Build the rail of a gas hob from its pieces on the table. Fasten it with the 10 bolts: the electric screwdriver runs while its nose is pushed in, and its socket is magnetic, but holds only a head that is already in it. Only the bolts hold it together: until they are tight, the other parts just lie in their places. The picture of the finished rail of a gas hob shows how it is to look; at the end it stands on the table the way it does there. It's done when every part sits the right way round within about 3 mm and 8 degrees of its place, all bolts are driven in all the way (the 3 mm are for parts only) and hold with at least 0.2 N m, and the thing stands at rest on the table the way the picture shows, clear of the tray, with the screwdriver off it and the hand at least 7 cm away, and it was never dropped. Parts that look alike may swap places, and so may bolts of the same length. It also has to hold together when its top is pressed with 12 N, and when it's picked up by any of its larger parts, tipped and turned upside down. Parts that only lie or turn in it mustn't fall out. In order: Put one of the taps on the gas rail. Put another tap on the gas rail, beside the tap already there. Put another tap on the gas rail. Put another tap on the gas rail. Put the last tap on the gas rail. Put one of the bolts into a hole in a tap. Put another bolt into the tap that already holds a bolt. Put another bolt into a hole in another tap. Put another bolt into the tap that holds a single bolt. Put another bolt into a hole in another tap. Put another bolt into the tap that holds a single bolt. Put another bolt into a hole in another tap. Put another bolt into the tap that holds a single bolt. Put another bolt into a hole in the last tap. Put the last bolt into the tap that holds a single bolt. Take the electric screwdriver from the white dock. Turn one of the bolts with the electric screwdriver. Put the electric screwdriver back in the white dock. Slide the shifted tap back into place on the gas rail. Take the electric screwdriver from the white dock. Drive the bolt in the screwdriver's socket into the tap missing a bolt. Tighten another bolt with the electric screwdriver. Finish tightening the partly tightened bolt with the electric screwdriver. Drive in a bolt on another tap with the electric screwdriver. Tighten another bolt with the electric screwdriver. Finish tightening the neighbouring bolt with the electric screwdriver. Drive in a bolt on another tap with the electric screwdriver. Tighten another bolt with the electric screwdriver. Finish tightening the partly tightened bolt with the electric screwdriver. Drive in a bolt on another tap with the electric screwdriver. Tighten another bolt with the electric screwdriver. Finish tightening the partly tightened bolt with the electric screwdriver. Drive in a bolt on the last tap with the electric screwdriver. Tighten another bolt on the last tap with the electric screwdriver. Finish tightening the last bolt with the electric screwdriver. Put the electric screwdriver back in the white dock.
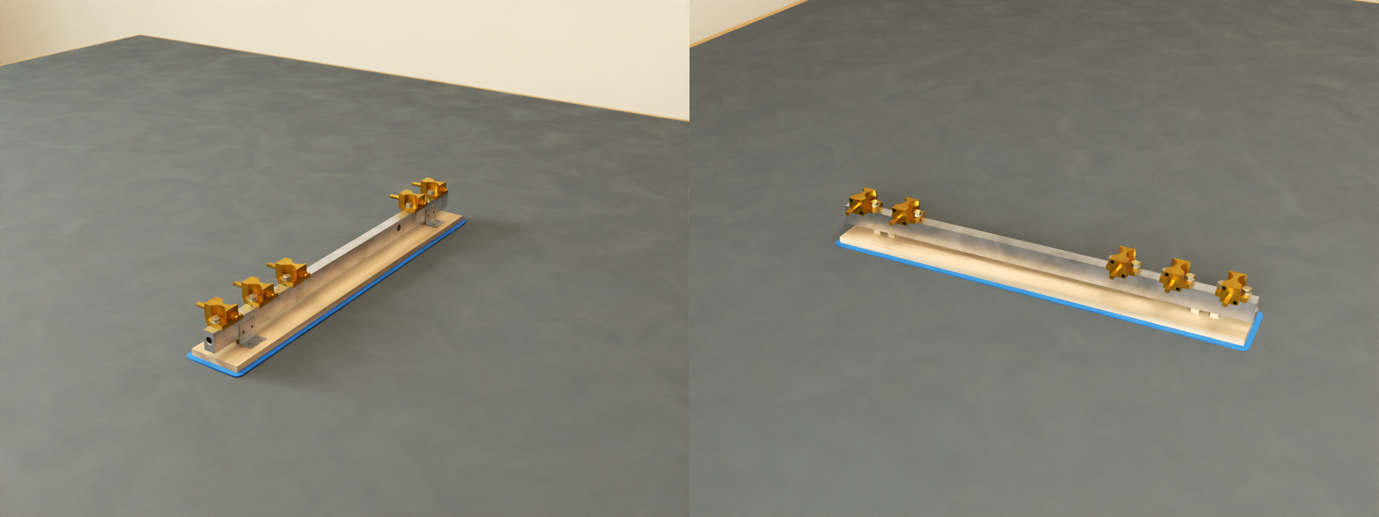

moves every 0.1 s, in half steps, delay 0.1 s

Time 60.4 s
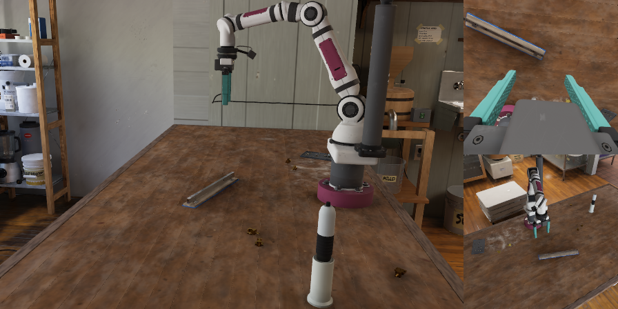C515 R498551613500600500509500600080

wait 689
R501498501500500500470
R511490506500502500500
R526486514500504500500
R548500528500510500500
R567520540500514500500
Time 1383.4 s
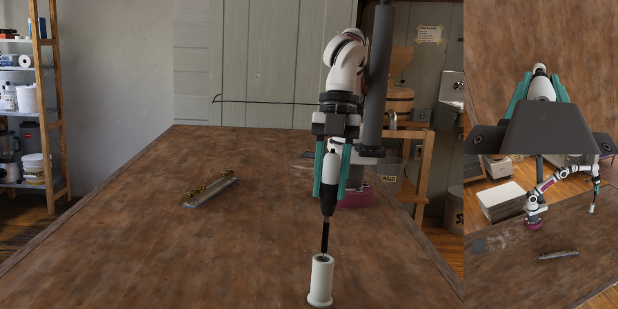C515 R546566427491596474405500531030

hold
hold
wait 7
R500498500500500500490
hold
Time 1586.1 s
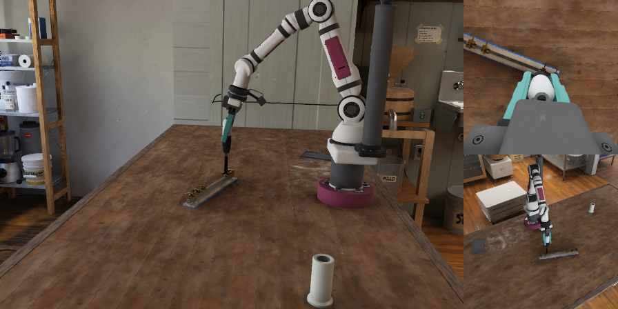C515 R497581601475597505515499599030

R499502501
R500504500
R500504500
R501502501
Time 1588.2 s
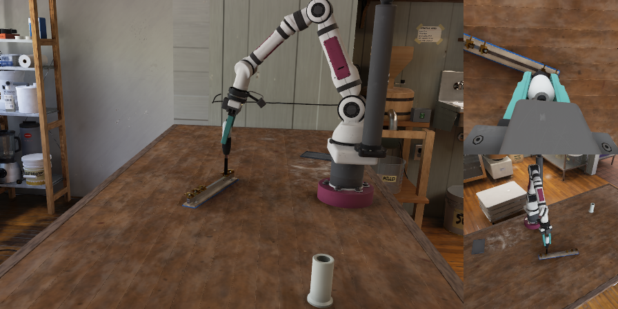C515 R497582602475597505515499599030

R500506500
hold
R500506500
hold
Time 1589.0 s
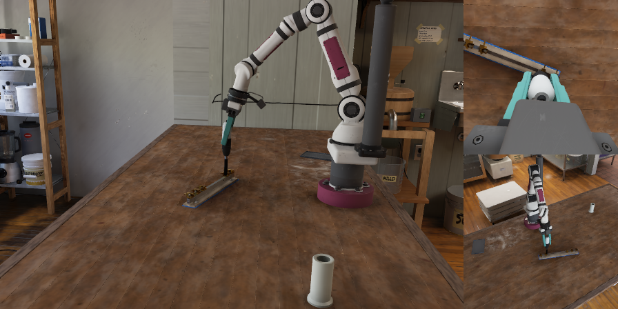C515 R497583602475597505515499599030

hold
R499506501
hold
R500506500
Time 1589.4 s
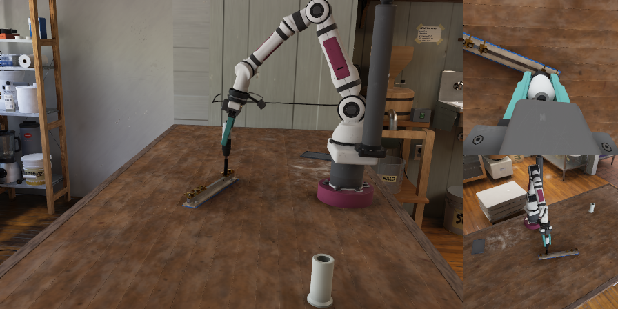C515 R497583602475597505514499599030

R501506501
hold
R500508500
hold
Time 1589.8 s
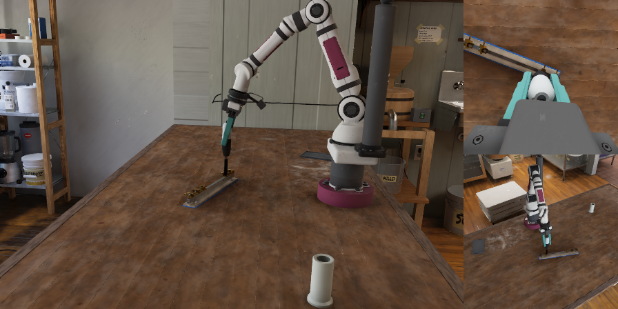C515 R497583602475597505515499599030

R500506500
hold
hold
R500508500
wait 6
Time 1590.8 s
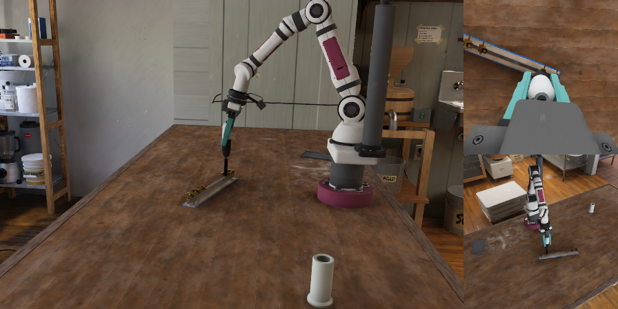C515 R497584602475597505515499599030

hold
hold
R501508501
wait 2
R500506500
hold
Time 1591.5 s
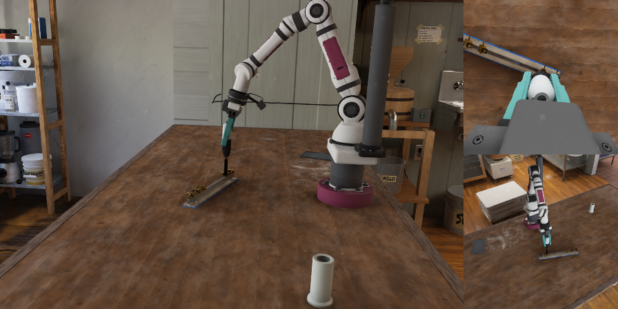C515 R497584602475597505515499599030

hold
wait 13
R499502501
R500496503
hold
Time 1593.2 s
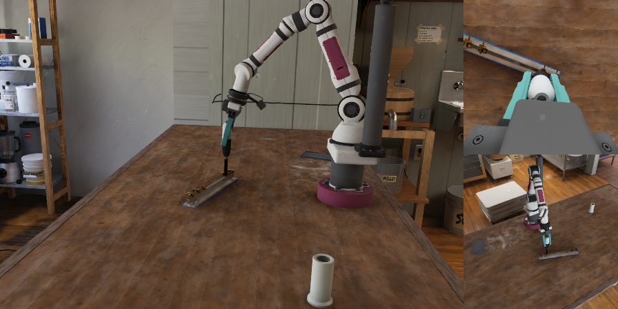C515 R497583602475597505515499599030

R500500500
R500500500503498500500
R500500500501494501500
R500498503
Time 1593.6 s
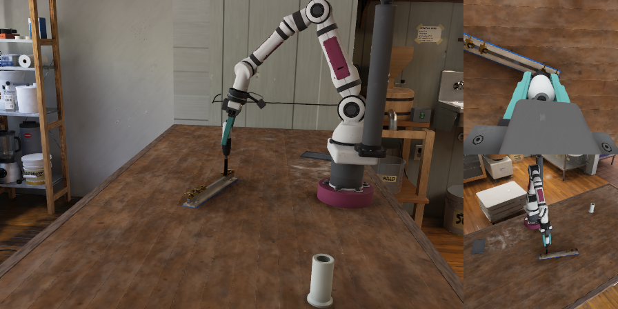C515 R497583602475597505515499599030

R499494501
R500488500
R500484500
hold
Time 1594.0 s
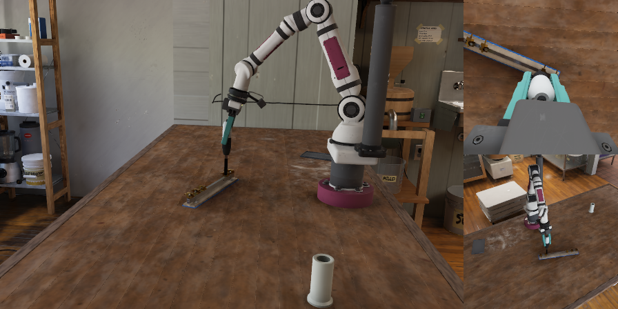C515 R497582602474597504512499599030

hold
hold
hold
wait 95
R499490496500498500500
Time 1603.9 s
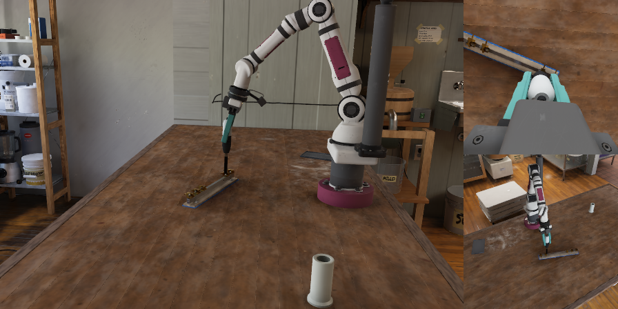C515 R497581602474596505512499599030

R494474489
R483466469499492499500
R470466442499482499500
R461476420497474500500
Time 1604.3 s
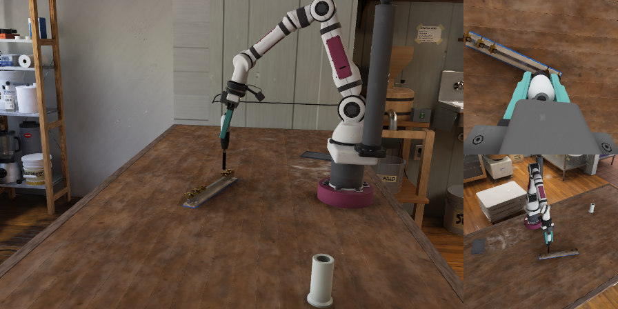C515 R494575595475597503506499600030

R458490409496470499500
R458502409496470499500
R461508417494474500500
R467514431496478501500
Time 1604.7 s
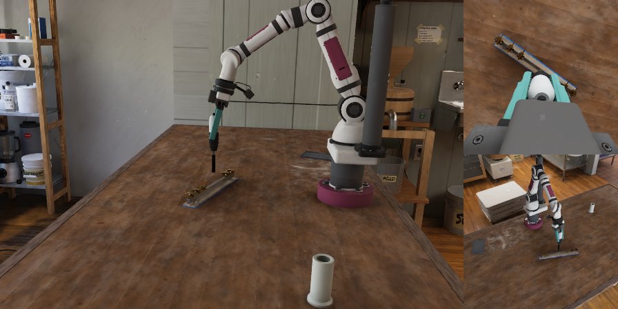C515 R486574579476597497488500599030

R472520445497484500500
R480522461497490500500
R488520478
R496514490499498501500
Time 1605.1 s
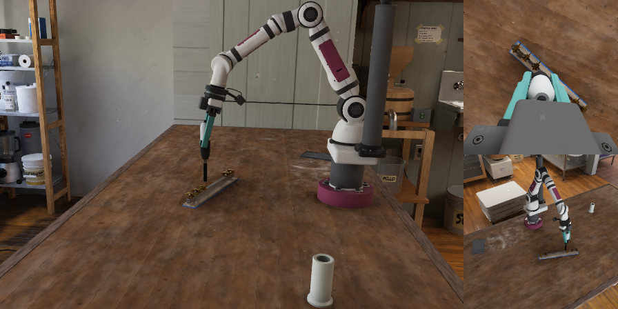C515 R481579569477597493478502598030

R499506496
hold
hold
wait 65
R500502500
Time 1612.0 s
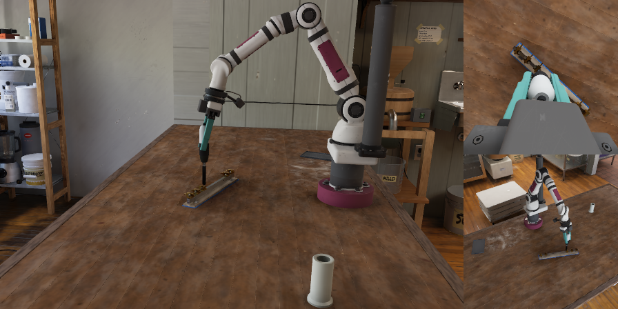C515 R480580568477597492478502597030

R500504500
R501504499
R503504500
R503506500
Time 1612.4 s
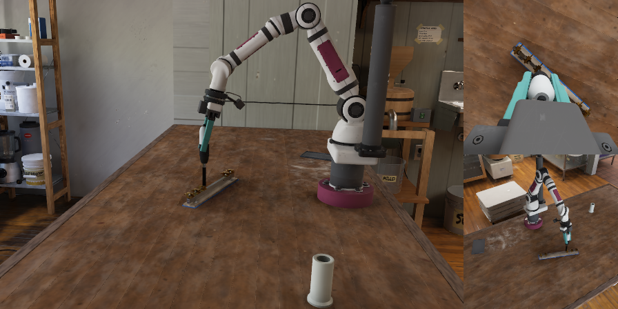C515 R481581568477597492478502597030

R500506500
R500506500
hold
hold
hold
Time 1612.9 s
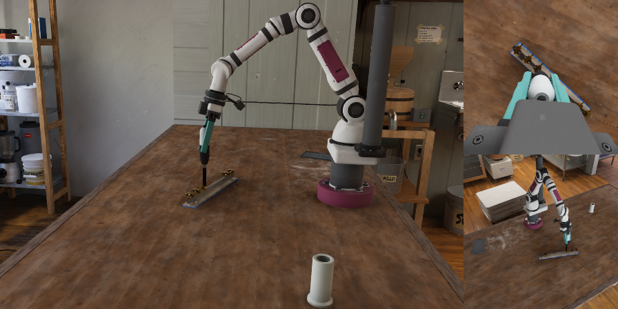C515 R481582568477597492478503597030

hold
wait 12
R500506500
R500508500
hold
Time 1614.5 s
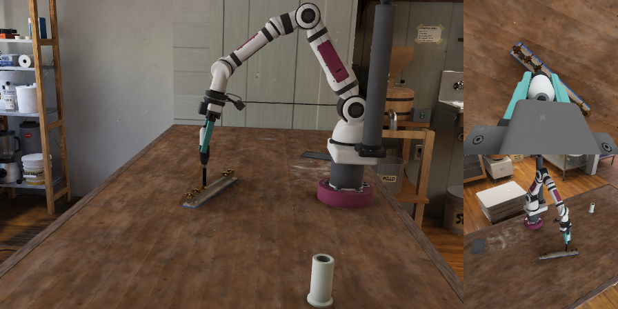C515 R481582568477597492478502597030

hold
R500506500
hold
R500506500
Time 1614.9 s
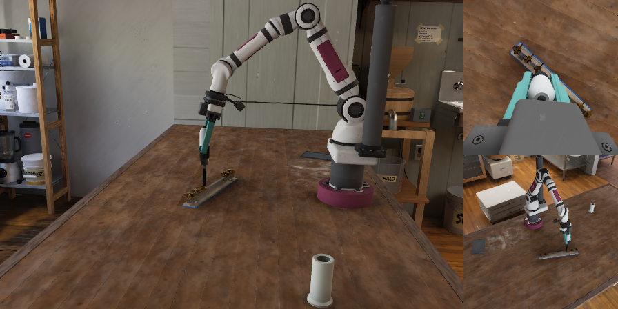C515 R481582568477597492478503597030

R500508500
hold
hold
hold
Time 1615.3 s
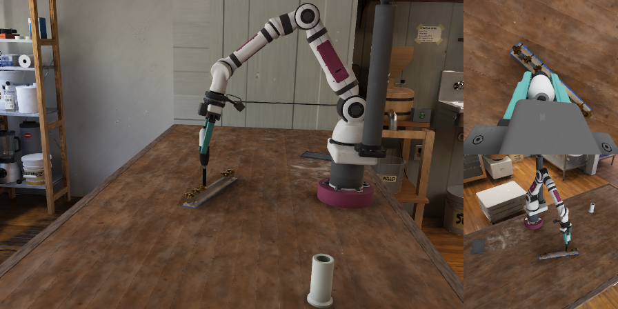C515 R481583568477597492478503597030

R500508500
hold
hold
hold
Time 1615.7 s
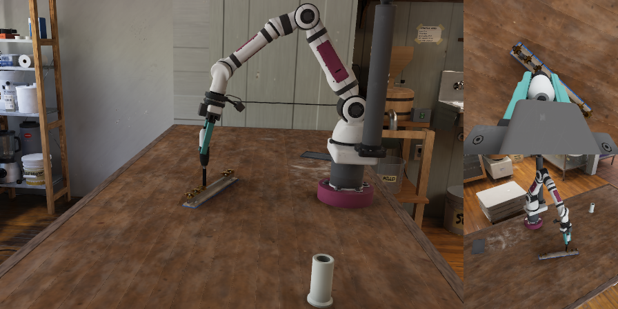C515 R481583568477597492478502597030

hold
hold
hold
hold
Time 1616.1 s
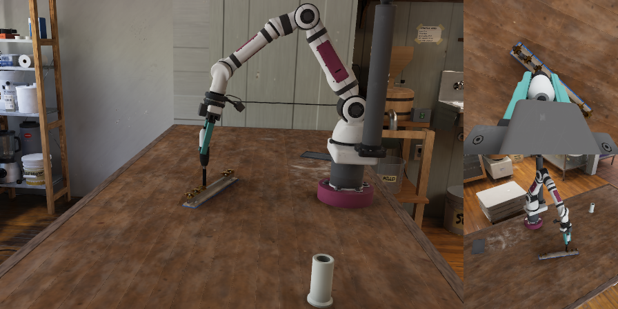C515 R481583568477597492478502597030

hold
hold
hold
hold
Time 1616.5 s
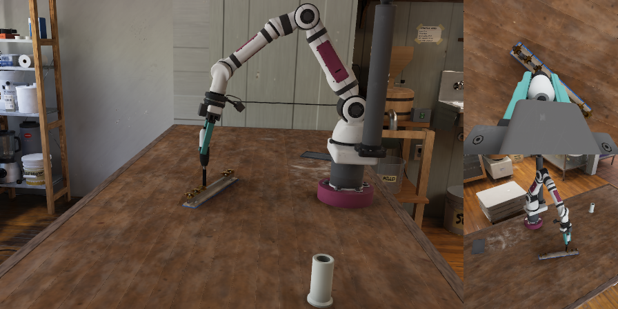C515 R481583568477597492478502597030

hold
hold
R500506500
hold
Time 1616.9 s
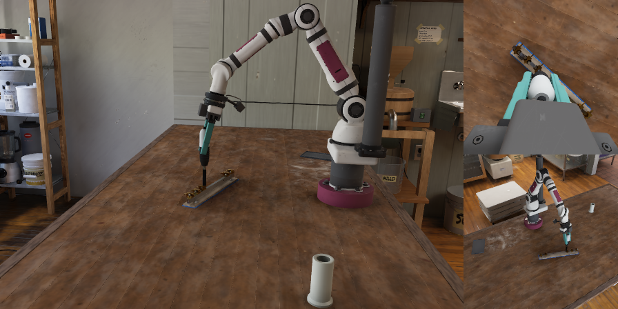C515 R481583568477597492478502597030

hold
hold
hold
hold
